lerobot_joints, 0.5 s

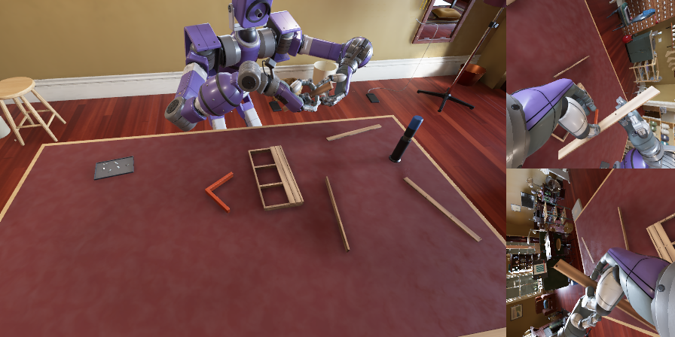R joints 101 38 -42 107 83 -59 128, 571 8 367, 4 100 4, 71 0 -70, 7, tips 17 31 106, 18 63 107, 7 45 63, -10 43 56. L joints 104 56 -50 110 106 -58 107, 528 66 327, -11 -99 -8, -70 2 71, 28, tips 15 -26 125, 24 -68 126, 6 -68 126, -10 -40 66. Torso joints 326. Base. Camera 1110 -522 789, -60 34 -73, 48 88 2
{"right_j1.pos": 101.5, "right_j2.pos": 38.4, "right_j3.pos": -42.4, "right_j4.pos": 106.8, "right_j5.pos": 83.2, "right_j6.pos": -59.3, "right_j7.pos": 127.9, "right_grip.pos": 7, "right_thumb_x.pos": 17.4, "right_thumb_y.pos": 31.5, "right_thumb_z.pos": 106.4, "right_index_x.pos": 17.8, "right_index_y.pos": 62.5, "right_index_z.pos": 107.3, "right_middle_x.pos": 6.6, "right_middle_y.pos": 44.7, "right_middle_z.pos": 62.6, "right_ring_x.pos": -10.0, "right_ring_y.pos": 42.7, "right_ring_z.pos": 55.8, "left_j1.pos": 104.1, "left_j2.pos": 56.2, "left_j3.pos": -50.4, "left_j4.pos": 109.5, "left_j5.pos": 106.0, "left_j6.pos": -57.9, "left_j7.pos": 107.2, "left_grip.pos": 29, "left_thumb_x.pos": 15.0, "left_thumb_y.pos": -25.6, "left_thumb_z.pos": 124.6, "left_index_x.pos": 24.0, "left_index_y.pos": -68.5, "left_index_z.pos": 125.8, "left_middle_x.pos": 6.1, "left_middle_y.pos": -68.2, "left_middle_z.pos": 125.6, "left_ring_x.pos": -9.9, "left_ring_y.pos": -39.9, "left_ring_z.pos": 65.6, "t1.pos": 326.0, "forward.pos": 0.0, "left.pos": 0.0, "turn_left.pos": 0.0}

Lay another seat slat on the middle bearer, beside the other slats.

{"right_j1.pos": 101.5, "right_j2.pos": 38.3, "right_j3.pos": -42.5, "right_j4.pos": 106.8, "right_j5.pos": 83.2, "right_j6.pos": -59.3, "right_j7.pos": 128.0, "right_grip.pos": 0, "right_thumb_x.pos": 19.0, "right_thumb_y.pos": 42.6, "right_thumb_z.pos": 100.9, "right_index_x.pos": 19.8, "right_index_y.pos": 51.8, "right_index_z.pos": 102.0, "right_middle_x.pos": 6.6, "right_middle_y.pos": 44.8, "right_middle_z.pos": 62.5, "right_ring_x.pos": -9.9, "right_ring_y.pos": 42.7, "right_ring_z.pos": 55.7, "left_j1.pos": 104.1, "left_j2.pos": 56.3, "left_j3.pos": -50.4, "left_j4.pos": 109.5, "left_j5.pos": 106.0, "left_j6.pos": -57.8, "left_j7.pos": 107.1, "left_grip.pos": 29, "left_thumb_x.pos": 15.1, "left_thumb_y.pos": -25.5, "left_thumb_z.pos": 124.6, "left_index_x.pos": 23.9, "left_index_y.pos": -68.5, "left_index_z.pos": 125.8, "left_middle_x.pos": 6.0, "left_middle_y.pos": -68.2, "left_middle_z.pos": 125.5, "left_ring_x.pos": -9.9, "left_ring_y.pos": -40.5, "left_ring_z.pos": 65.4, "t1.pos": 326.0, "forward.pos": -27.5, "left.pos": -71.2, "turn_left.pos": -7.1}
